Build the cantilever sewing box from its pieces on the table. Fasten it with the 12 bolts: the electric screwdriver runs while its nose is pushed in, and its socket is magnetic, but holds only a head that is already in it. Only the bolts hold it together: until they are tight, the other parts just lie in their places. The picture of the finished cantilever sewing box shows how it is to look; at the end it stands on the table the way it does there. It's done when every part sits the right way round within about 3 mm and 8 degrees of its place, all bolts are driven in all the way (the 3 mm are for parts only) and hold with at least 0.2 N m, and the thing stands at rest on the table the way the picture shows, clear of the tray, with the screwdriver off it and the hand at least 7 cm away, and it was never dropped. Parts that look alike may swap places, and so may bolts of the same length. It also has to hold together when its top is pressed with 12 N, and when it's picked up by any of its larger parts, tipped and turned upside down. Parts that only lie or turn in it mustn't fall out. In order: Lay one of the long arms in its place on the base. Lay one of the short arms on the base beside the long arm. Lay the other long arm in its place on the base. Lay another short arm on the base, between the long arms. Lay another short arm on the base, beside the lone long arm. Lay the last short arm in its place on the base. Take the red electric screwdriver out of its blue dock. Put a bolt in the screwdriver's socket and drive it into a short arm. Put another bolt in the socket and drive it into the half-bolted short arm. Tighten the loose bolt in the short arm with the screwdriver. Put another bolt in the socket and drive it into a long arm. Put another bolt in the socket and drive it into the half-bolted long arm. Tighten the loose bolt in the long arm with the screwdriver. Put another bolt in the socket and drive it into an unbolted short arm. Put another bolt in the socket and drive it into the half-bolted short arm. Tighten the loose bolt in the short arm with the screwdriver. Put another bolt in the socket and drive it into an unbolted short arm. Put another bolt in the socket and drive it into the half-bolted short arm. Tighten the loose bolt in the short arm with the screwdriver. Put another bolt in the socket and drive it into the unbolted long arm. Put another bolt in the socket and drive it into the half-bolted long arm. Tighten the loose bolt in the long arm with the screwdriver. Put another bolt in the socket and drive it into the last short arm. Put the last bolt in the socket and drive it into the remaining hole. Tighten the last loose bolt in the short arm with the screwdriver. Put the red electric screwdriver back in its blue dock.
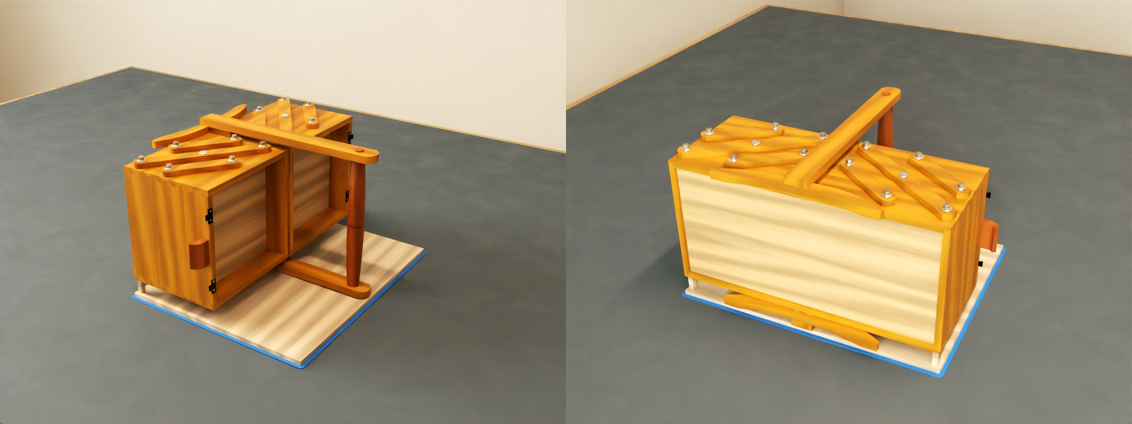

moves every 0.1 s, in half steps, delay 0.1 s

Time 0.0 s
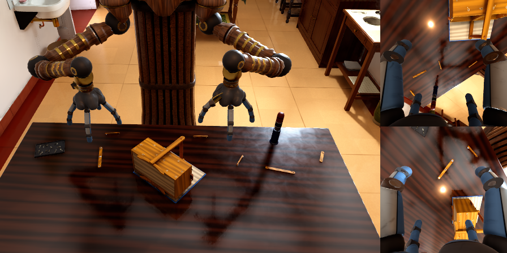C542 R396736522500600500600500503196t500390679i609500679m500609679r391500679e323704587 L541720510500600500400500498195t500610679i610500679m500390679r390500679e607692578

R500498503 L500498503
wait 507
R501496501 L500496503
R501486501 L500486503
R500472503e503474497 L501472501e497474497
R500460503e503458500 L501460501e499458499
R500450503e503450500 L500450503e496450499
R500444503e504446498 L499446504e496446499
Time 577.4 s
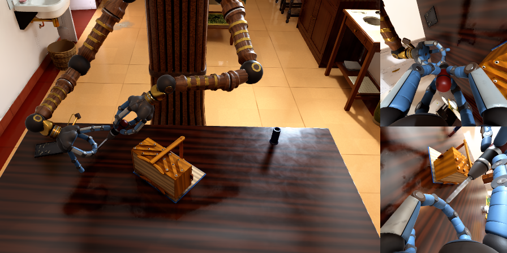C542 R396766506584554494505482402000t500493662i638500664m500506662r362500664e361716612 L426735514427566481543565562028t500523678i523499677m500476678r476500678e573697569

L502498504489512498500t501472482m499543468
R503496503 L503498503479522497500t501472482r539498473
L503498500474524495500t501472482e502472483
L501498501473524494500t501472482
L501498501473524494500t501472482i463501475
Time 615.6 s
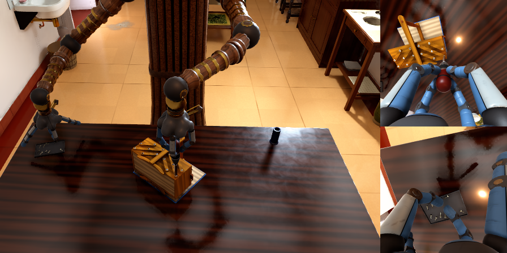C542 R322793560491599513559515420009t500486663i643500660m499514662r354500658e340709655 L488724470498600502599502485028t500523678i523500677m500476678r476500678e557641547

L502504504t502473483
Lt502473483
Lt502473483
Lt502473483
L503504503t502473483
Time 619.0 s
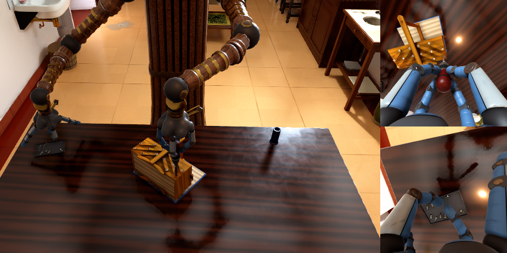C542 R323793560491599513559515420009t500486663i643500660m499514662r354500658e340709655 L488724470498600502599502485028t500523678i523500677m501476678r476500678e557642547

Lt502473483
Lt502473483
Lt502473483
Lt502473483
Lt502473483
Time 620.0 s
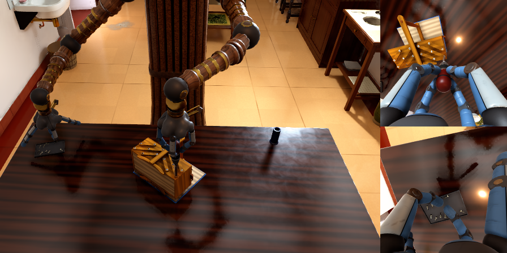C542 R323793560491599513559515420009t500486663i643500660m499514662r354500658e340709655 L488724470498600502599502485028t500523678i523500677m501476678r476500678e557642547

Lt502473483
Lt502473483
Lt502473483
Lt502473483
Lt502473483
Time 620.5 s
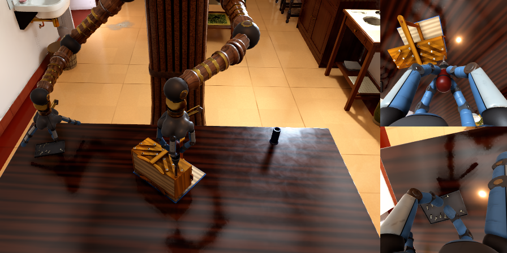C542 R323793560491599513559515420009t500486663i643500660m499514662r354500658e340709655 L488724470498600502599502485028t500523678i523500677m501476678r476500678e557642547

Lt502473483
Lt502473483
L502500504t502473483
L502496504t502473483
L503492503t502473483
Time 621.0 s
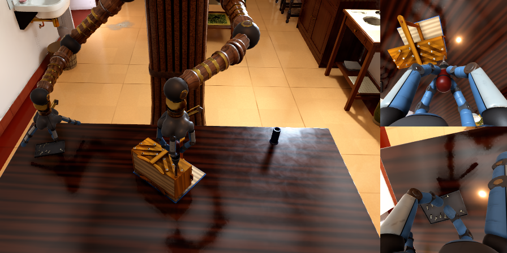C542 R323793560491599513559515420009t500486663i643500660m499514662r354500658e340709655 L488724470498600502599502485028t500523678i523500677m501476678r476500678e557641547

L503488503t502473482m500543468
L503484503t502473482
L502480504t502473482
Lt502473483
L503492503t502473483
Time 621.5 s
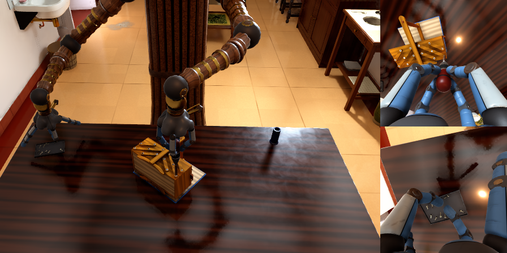C542 R323793560491599513559515420009t500486663i643500660m499514662r354500658e340709655 L488722470498600502599502485028t500523678i523500677m501476678r476500678e558640547

Lt502473483
Lt502473482m499543468
Lt502473483
Lt502473483i462500473
Lt502473483
Lt502473482
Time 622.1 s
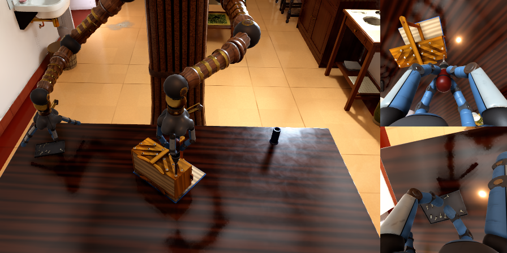C542 R323793560491599513559515420009t500486663i643500660m499514662r354500658e340709655 L488721469498600502599502485028t500523678i523500677m501476678r476500678e558640547

Lt502473482
Lt502473482
Lt502473483
Lt502473483
Lt502473483
Lt502473482
Lt502473482
Lt502473483
Lt502473483
Lt502473483
Lt502473482
Lt502473482
Lt502473483
Lt502473483
Lt502473483
Lt502473482
Lt502473482
Lt502473483
Lt502473483
Lt502473483
Lt502473482
Lt502473482
Lt502473483
Lt502473483
Lt503473483
Lt503473482
Lt503473482
Lt503473483
Lt503473483
Lt503473483
Lt503473482
Lt503473482
Lt503473483
Lt503473483
Lt503473483
Lt503473482
Lt503473482
Lt503473483
Lt503473483
Lt503473483
Lt503473482r538499473
Lt503473482
Lt503473483
Lt503473483
Lt503473483
Lt503473483
Lt503473483
Lt503473483
Lt503473483
Lt503473483
Lt503473483
Lt503473483
Lt503473483
Lt503473483
Lt503473483
Lt503473483
Lt503473483
Lt503473483
Lt503473483
Lt503473483
Lt503473483
Lt503473483
Lt503473483
Lt503473483
Lt503473483
Lt503473483
Lt503473483
Lt503473483
Lt503473483
Lt503473483
Lt503473483
Lt503473483
Lt503473483
Lt503473483
Lt503473483
Lt503473483
Lt503473483
Lt503473483
Lt503473483
Lt503473483
Lt503473483
Lt503473483
Lt503473483
Lt503473483
Lt503473483
Lt503473483
Lt503473483
Lt503473483
Lt503473483
Lt503473483
Lt503473483
Lt503473483
Lt503473483
Lt503473483
Rt500501500i503500498 Lt503473483
R503506503i504500497 Lt503473483
R506520503499502501500i502500498 Lt503473483
R511530502 Lt503473483
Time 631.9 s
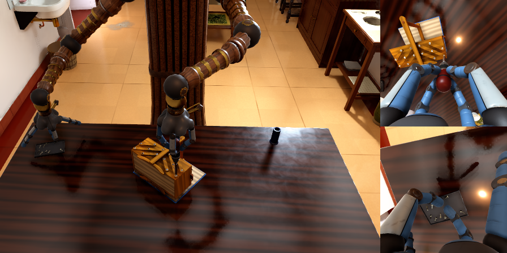C542 R323794560491599513558515420008t500486663i646500657m499514662r354500658e340709655 L488721469498600502599502485028t500523678i523500677m501476678r476500678e558640547

R511534502 Lt503473483
R509532502i502500498 Lt503473483
R507528504 Lt503473483
R506522503 Lt503473483
R503514503 Lt503473483
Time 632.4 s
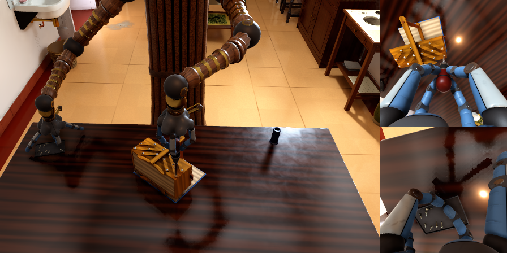C542 R325804560491599512558515420008t500486663i644500660m499514662r354500658e344713654 L488721469498600502599502485028t500523678i523500677m501476678r476500678e558640547

R501506501501502501500 Lt503473483
Lt503473483i461500473
Lt503473483
Lt503473483
Lt503473483
Lt503473483
Rt500499500 Lt503473483
Rt500499501 Lt503473482
Lt503473482
Rt500502501i502500498m501497501 Lt503473483
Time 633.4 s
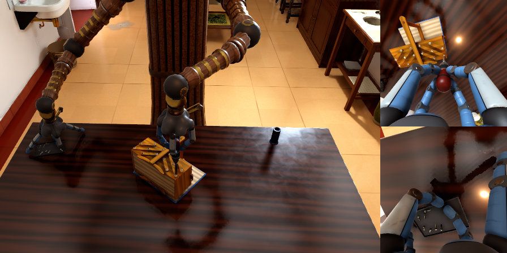C542 R325805560490599513557516420008t500487662i644500660m499514662r354500658e344713653 L488721469498600502599502485028t500523678i523500677m501476678r476500678e558640547

Rt500504501m501496501 Lt503473483
R501494501t500505500m500495500 Lt503473483
Rt500505500m500494499 Lt503473483
R500504503t500501499m500498498 Lt503473483
Rt500501498i500500499m500496496r504500503 Lt503473482
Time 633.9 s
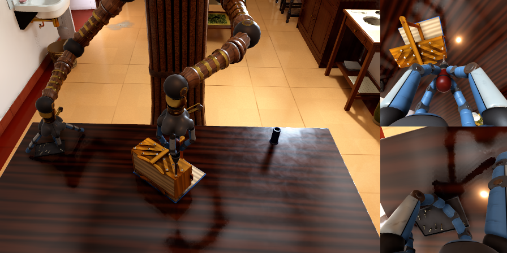C542 R325805560490599513557516420000t500491663i643500660m500510664r354500658e344713653 L488721469498600502599502485028t500523678i523500677m501476678r476500678e558640547

Ri498500502r505500504 Lt503473482
R503500503i498500502m500496497r505500505 Lt503473483
Rt500501500i499500501r504500504 Lt503473483
Rr507500505 Lt503473483
Ri499500501 Lt503473483
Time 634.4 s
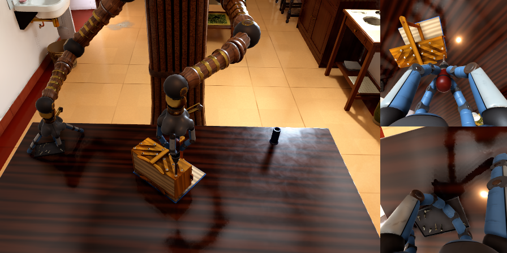C542 R325805560490599513557516420000t500491662i639500663m500511663r360500663e344713653 L488721469498600502599502485028t500523678i523500677m501476678r476500678e558640547

Ri499500501r506500504e524530498 Lt503473482
Lt503473482e489500498
R503500503e508510494 Lt503473483
Lt503473483
Rr501500501 Lt503473483
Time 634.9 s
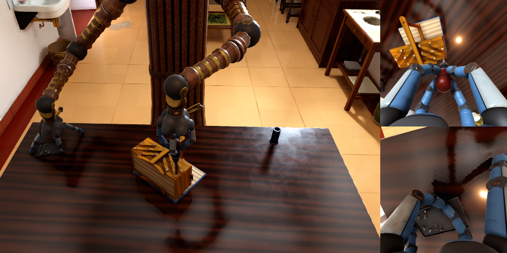C542 R325805560491599513557516420000t500490663i638500664m500510663r368500668e347718654 L488721469498600502599502485028t500523678i523499677m500476678r476500678e558639547

Lt503473483r538499474
Lt503473482
R503500500 Lt503473482
R503496494m500496497 Lt503473482
R502494486499500499500 Lt503473483
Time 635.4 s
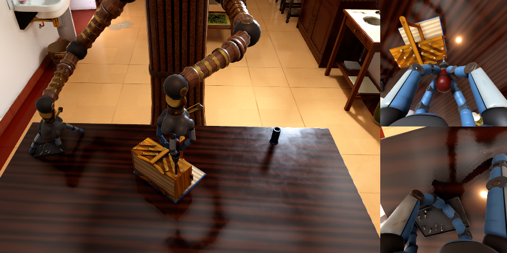C542 R324805560490599513557516420000t500490662i638500664m500510663r368500669e347717653 L488721470498600502599502485028t500523678i523499677m500476678r476500678e558639547

R501496482491500495500 Lt503473483
R501496482486498492500m500497498 Lt503473482
R501498482483498489500 Lt503473482
R502498483483500489500 Lt503473482
R502502489488500492500 Lt503473483
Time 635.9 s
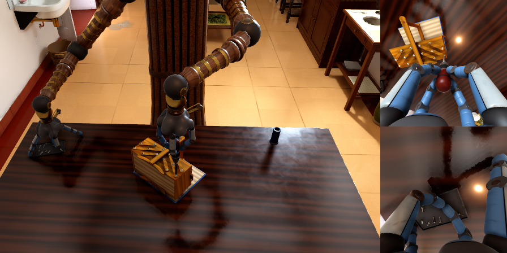C542 R325805554497600503558504419000t500490663i638500664m500510662r368500669e348718653 L488721470498600502599502485028t500523678i523499677m500476678r476500678e558639547

R502504491m500498499 Lt503473483
Rt500501500m500499500 Lt503473482
Rt500499500m500501500 Lt503473482
Rt500498500 Lt503473482
Rt500497500m500503500 Lt503473483m499543469
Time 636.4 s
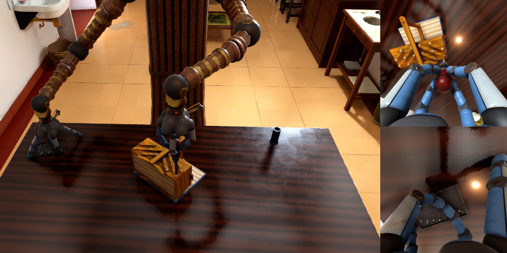C542 R325805552500600500558500419001t500490663i638500664m500510662r368499669e349718654 L488721469498600502599502485028t500523678i523499677m500476678r476500678e557639547

Rt500497500m500503500 L502496504t503473483
Rt500495500i501500499m500505500r498501498 Lt503473482
Ri504500496r493501495 Lt503473482
Ri506500495r492501494 Lt503473482
Ri508500493r487501490 Lt503473482
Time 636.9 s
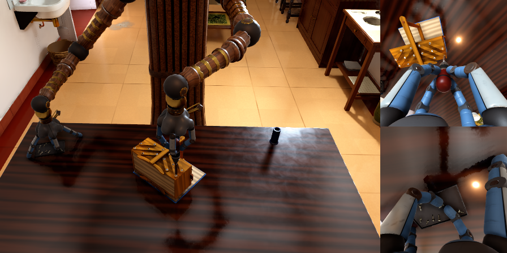C542 R325806552500600499558500419012t500484662i638500665m500515662r364500665e349719654 L488721470498600502599502485028t500523678i522499677m500476678r476500678e558639547

Ri508500493m500501501r492500493 Lt503473482
Lt503473482
Rt500499501 Lt503473482
R497498497 Lt503473482
R491496495m500501501 Lt503473482
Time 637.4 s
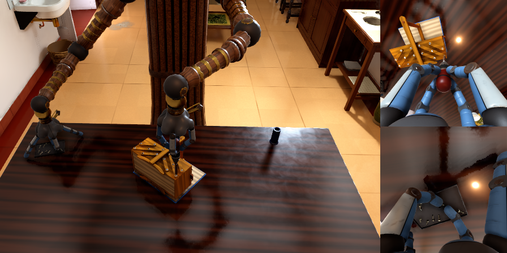C542 R325806552500600500559500419013t500484662i644500659m500516662r355500658e349718654 L488721470498600502599502485028t500523677i522499677m500476678r476500678e558639547

R491498495t500500501r499500500 Lt503473482
R493498496 Lt503473482
R496498499 Lt503473482
Lt503473482
Lt503473482i461501472
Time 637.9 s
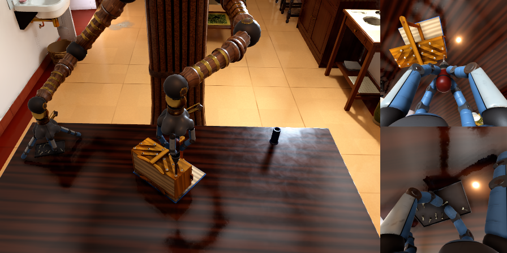C542 R322806551500600500559500419013t500484663i644500659m500516663r354500657e348717651 L488721470498600502599502485028t500523677i522499677m500476678r476500678e558639547

Lt503473482
Lt503473482
Lt503473482
Lt503473482
Rt500499500m500500499 Lt503473482
Lt503473482
Lt503473482
R501498501m500500501 Lt503473482
Rm500500501 Lt503473482
Lt503473482
Lt503473482m500543468
Lt503473482r538498473
Lt503473482
Lt503473483
Rt500500501 Lt503473483
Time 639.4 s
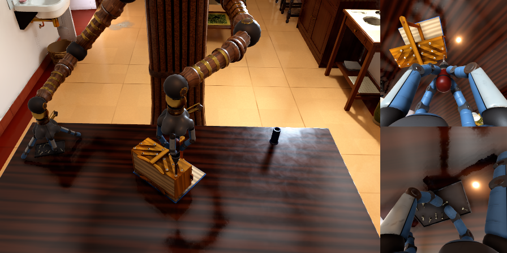C542 R322806551500600500559500419013t500483663i644500659m500516663r354500658e348717651 L488721470498600502599502485028t500523677i523500677m501476678r476500678e558639547

Lt503473483
Lt503473482
Rm499501500 Lt503473482
Lt503473483
Lt503473483
Lt503473483
Rm501500500 Lt503473482
R503500503 Lt503473482
Lt503473483
Lt503473483
Lt503473483
Lt503473482
R504502501t500501500m500498500 Lt503473482
Rt500505500m500495500 Lt503473483
R503500503 Lt503473483
Rt500504501m500496501 Lt503473483
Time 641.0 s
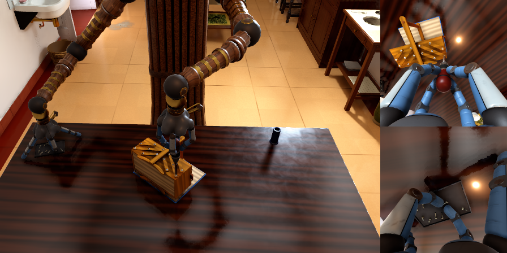C542 R323806551500600500559500419006t500488662i644500659m500513662r354500658e348717651 L488721470498600502599502485028t500523678i523500677m501476678r476499678e558639547

Rt500504501m500496501 Lt503473482r538499473
Rt500504501m500496501 Lt503473482
Rt500501500m500498500 Lt503473483
Rt500502499i500500499m500497498r502500502 Lt503473483
Rt500502498i497500502m500496497r504500504 Lt503473483
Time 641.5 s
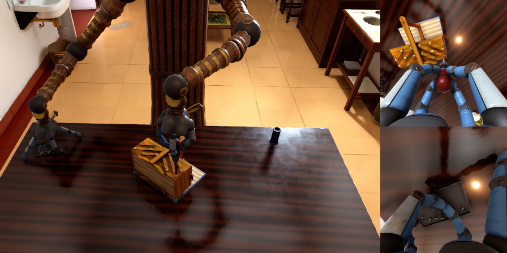C542 R323806551500600500559500419000t500492663i644500659m500509663r354500658e348717651 L488721470498600502599502485028t500523678i523500677m501476678r476500678e558639547

Ri496500503m500497498r506500505e542536487 Lt503473482
Ri499500501r505500504 Lt503473482
Ri501500499r504500503 Lt503473483
Rr505500504 Lt503473483
Rr505500504 Lt503473483
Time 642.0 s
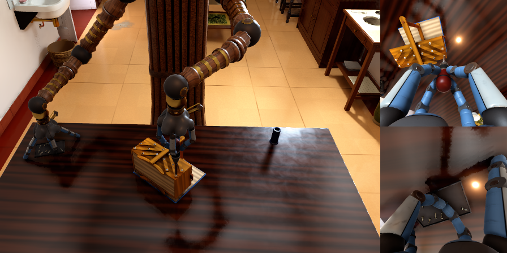C542 R323806551500600500559500419000t500493662i636500666m500508662r361500664e353722651 L488721470498600502599502485028t500523678i523500677m501476678r476500678e558639547

Lt503473482
Ri502500498r502500501 Lt503473482
Rr501500500 Lt503473483
Rr502500501 Lt503473483
Rr504500503 Lt503473483
Lt503473482
Lt503473482
Lt503473483
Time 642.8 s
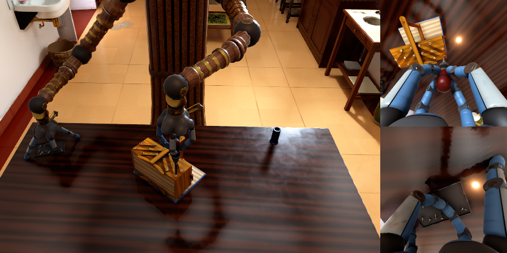C542 R323806551500600500559500419000t500493662i635500667m500508662r365500666e353722651 L488721470498600502599502485028t500523678i523500677m501476678r476500678e558639547

Rr503500502 Lt503473483
Lt503473483
Lt503473482
Lt503473482
Lt503473483
Lt503473483
Lt503473483
Lt503473482
Lt503473482
Lt503473483m499543469
Lt503473483
Lt503473482i461500472
Lt503473482
Lt503473482
Lt503473482
Lt503473482
Lt503473482
Lt503473483
Lt503473483
Lt503473483
Rt500503498m500496497 L502494504t503473482
R501488501t500508494m500487490 L496482507500498503500t503473482
R503474500t500514488i501500499m500478481r505500503 L489470515499496504500t503473482
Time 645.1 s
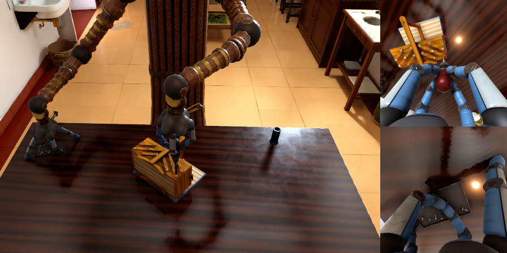C542 R323806551500600500559500419000t500493662i635500667m500508662r365500666e353722651 L488721470498600502599502485028t500523677i522499677m500476678r476500678e558639547

R514462494498502496500t500517485i501500500m500474475r507500504 L474470531498488509500t503473483
R528456485498504490500t500515487i499500500m500477479r508500505 L457480547498482517500t503473483
R547456473499508483500t500513489m500480482r508500505 L444484560498474526500t503473483
R561456461501510479500t500510491i498500501m500483486r505500503 L438486568497466533500t503473483
R572458455500512473500t500508493i496500503m500487489r500499500 L433492569499464537500t503473483
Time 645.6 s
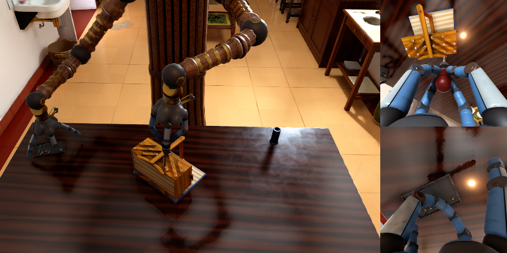C542 R328797547507600499555495417000t500494662i631500669m500508662r375500673e352721649 L477716479486599498599514499028t500523678i522499677m500476678r476500678e567639549

R573460453499514469500t500505495i497500502m500490492r496500497e499490450 L435506568503464538500t503473483e549546515
R573460453500514467500t500503498i500500499m500494496r493500496 L437518565504464539500t503473482
R572460452502514466500t500502498i505500496m500496497r491500495 L440528565507464539500t503473482
R573462453503514462500i507500495r492500495 L440534565510464542500t503473482e536584525
R573460453504516460500i507500496r494500496 L440536565512466543500t503473482
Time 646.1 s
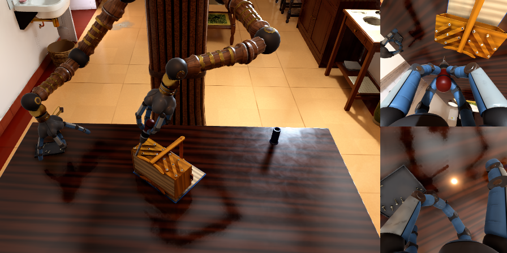C542 R349786534535594498541483410000t500493663i630500669m500508663r369500669e354720636 L458719496456589489583545532028t500523677i522499677m500476678r476500678e581651554

R573458453506516462500i505500497r496500497 L440534565511472541500t503473483
R575460452504514463500t500503498r497500497 L442530563513476536500t503473483
R573460453504512463500i501500499r498500498 L447526554511480529500t503473482e497580527
R575460455506512464500 L455524546508484524500t503473482
R570460456507512469500e514488453 L460518531505490518500t503473483
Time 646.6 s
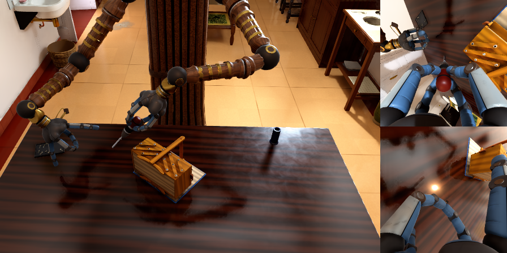C542 R370774520565576496521477405000t500493662i637500665m500507662r363500665e357718623 L441728511433572483553563557028t500523677i522499677m500476678r476500678e586675562

R568464459506508473500m500495497 L465512520505494513500t503473483i461501472
R559468462503506476500 L475504509503496508500t503473483
R554476468502506480500 L482500505t503473482
R547486478502506486500 Lt503473482
R543498488502504491500 L499496504t503473483
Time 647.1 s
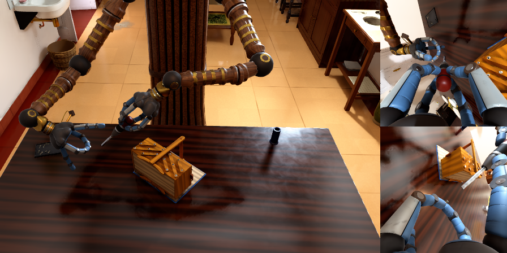C542 R388765508581558494508480402000t500493663i638500664m500507663r362500664e362717613 L431731515427566481543566562028t500523677i522499677m500476678r476500678e581684564

R532504494501502496500 Lt503473483
R524508500500500497500 Lt503473483
R513506504 Lt503473482m500543468
Lt503473482
Lt503473483
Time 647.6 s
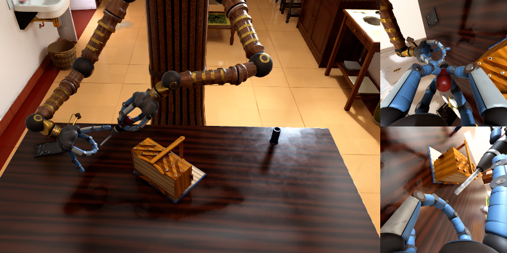C542 R396766506584554494506481402000t500493663i638500664m500507663r362500664e366719611 L431731515427566481543566562028t500523677i522499677m500476678r476500678e581684564

Lt503473483
Lt503473483
Lt503473483
Lt503473483
Lt503473483
Lt503473483
Lt503473483
Lt503473483
Lt503473483
Lt503473483
Lt503473483
Lt503473483
Lt503473483
Lt503473483
Lt503473483
Lt503473483
Lt503473483
Lt503473483
Rm500495496 Lt503473483
Lt503473483
Lt503473483
Lt503473483
Lt503473483
Lt503473483
Lt503473483
Lt503473483
Lt503473483
Lt503473483
Lt503473483
Lt503473483
Lt503473483
Lt503473483
Lt503473483
Lt503473483
L500500503t503473483
L494506500t503473483
L490510499t503473483e484500494
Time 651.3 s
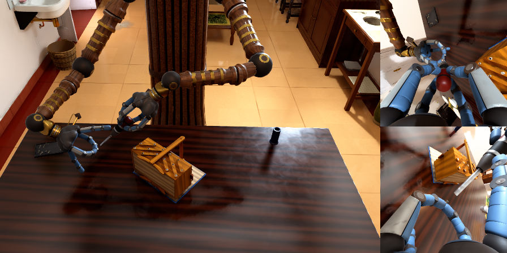C542 R396766506584554494506481402000t500493663i638500664m500507663r362500664e366719611 L431731515427566481543566562028t500523677i522500677m500476678r476500678e581684564

L489510500t503473483
L490508502t503473483
L493508502t503473483
R503496503 L497504500t503473483
Lt503473483
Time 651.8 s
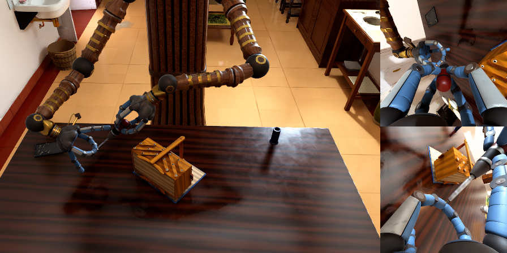C542 R396766506584554494506481402000t500493663i638500664m500507663r362500664e366719611 L427735515427566481543566562028t500523678i522500677m500476678r476500678e577685563

Lt503473483
Lt503473483
Lt503473483
Lt503473483
Lt503473483
Lt503473483
Lt503473483
Lt503473483
Lt503473483
Lt503473483
Lt503473483
Lt503473483
Lt503473483
Lt503473483
Lt503473483
Lt503473483
Lt503473483
Lt503473483
Lt503473483
Lt503473483
Lt503473483
Lt503473483
Lt503473483
Lt503473483
Lt503473483
Lt503473483
L502496504t503473483
L499498504t503473483
L499500504t503473483
L499500504t503473483
L500498503497502500500t503473483
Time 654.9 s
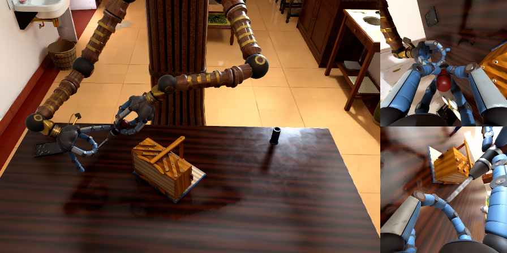C542 R396766506584554494506481402000t500493663i638500664m500507663r362500664e366719611 L427735515427566481543566562028t500523677i522500677m500476678r476500678e577686563

L500498503489510498500t503473483
L501498501479520497500t503473483
L501498501474524495500t503473483
L501498501474526495500t503473483e497466483
R503496503 L501496501473526494500t503473483
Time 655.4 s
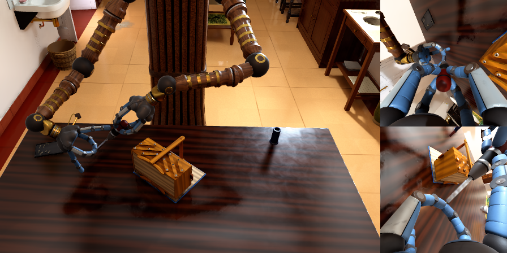C542 R396766506584554494506481402000t500493663i638500664m499507663r362500664e366719611 L426736514427565482552572547028t500523677i522500677m500476678r476500678e577683562

L501496501473524494500t503473483
Rm502495496 L503498503476524494500t503473483
L503498503476524494500t503473483
L501496501474524495500t503473483
L501498501474526495500t503473483
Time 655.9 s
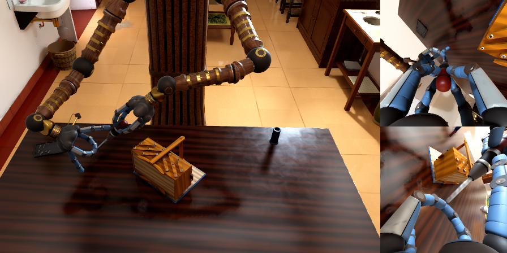C542 R396766506584554494506481402000t500493663i638500664m499507663r362500664e366719611 L426736514427566483564575514028t500523677i522500677m501476678r476500678e577674558

L501496501476526494500t503473483
L503496503476524494500t503473483e488468486
L502496504474524495500t503473483
Rt500504497m501494495 L500496503473524494500t503473483
Ri499500501m500493494r501500501 L503496503474524493500t503473483
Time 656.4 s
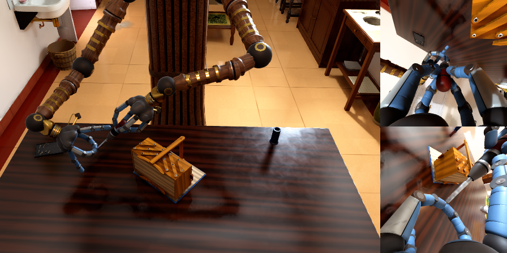C542 R396766506584554494506481402000t500493663i638500664m500507663r362500664e366718611 L426736514427566485568571480028t500523677i522500677m501476678r476500678e576667555

Rt500503498m500495496 L503496503476526494500t503473483
Rr500500501 L501496501474526495500t503473483
Ri500500499r499500500 L501496501477522495500t503473483
Ri501500499 L503496503486512498500t503473483
Rr497500498 L503496503494504500500t503473483
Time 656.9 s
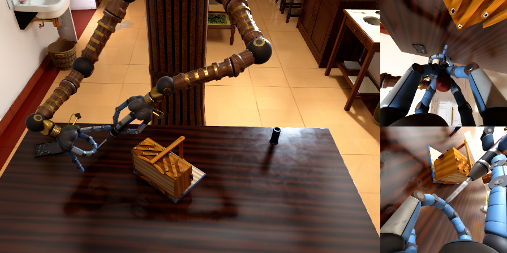C542 R396766506584554494506481402000t500493663i637500665m500507663r362500664e366719611 L426736514427567486564558449028t500523677i522500677m501476678r476500678e574661553

Rr497500497 Lt503473483
L502496504500500500500t503473483
Lt503473483
Lt503473483
Lt503473483
